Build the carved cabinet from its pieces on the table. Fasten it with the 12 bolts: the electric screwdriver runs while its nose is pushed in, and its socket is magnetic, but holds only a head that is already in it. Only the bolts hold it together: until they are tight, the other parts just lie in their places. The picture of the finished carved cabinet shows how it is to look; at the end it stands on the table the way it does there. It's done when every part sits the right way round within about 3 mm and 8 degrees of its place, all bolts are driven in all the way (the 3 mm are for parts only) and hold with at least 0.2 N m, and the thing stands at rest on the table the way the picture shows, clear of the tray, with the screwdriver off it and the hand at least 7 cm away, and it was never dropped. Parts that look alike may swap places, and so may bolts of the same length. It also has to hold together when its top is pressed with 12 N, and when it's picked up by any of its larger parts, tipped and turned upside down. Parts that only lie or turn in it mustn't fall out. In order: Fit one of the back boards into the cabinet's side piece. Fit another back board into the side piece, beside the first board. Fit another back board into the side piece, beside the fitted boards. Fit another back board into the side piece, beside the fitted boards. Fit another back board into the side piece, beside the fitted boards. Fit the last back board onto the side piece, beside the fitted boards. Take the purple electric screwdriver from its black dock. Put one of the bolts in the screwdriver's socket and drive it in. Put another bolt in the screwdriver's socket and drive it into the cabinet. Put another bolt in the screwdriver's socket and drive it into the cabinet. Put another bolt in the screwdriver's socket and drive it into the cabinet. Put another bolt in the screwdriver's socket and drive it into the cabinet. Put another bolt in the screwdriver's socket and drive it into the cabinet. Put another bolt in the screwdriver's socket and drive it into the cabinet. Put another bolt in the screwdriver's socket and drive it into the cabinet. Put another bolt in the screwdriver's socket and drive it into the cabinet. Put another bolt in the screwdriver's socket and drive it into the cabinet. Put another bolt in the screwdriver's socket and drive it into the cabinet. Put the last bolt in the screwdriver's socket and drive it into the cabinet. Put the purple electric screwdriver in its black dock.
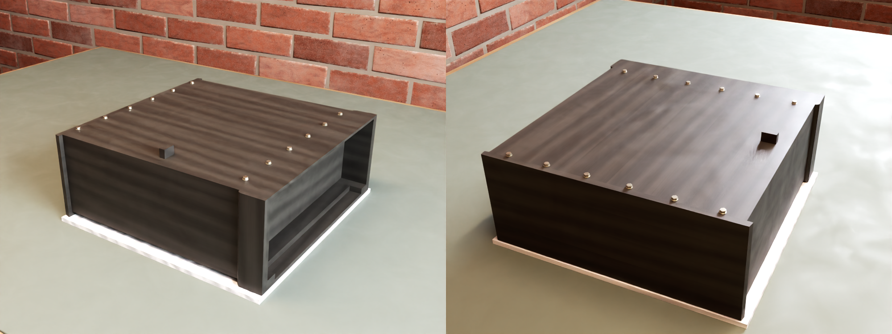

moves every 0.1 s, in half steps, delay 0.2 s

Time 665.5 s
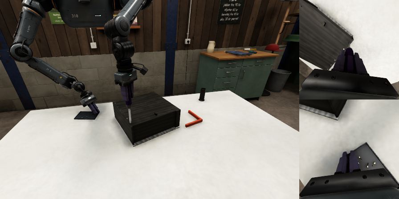C527 R402642478551583477456502410010e316533465 L473577407499600498448498415027e489470470

hold
R498504501501500502490
hold
R500502500
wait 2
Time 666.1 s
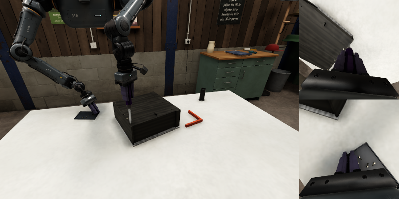C527 R402642478550583477456502410010e316533465 L473577407499600498448498415027e489470470

hold
hold
hold
hold
hold
